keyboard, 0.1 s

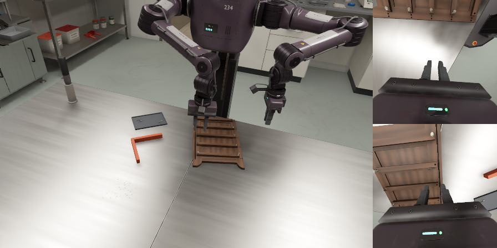R 85 670 867, -1 100 0, -100 -1 3, 30. L 364 629 878, 0 100 0, 7 0 100, 16. Base. Camera 1490, 3 60 80, 100 -4 0

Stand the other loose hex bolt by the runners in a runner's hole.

R> d1 f4 s9
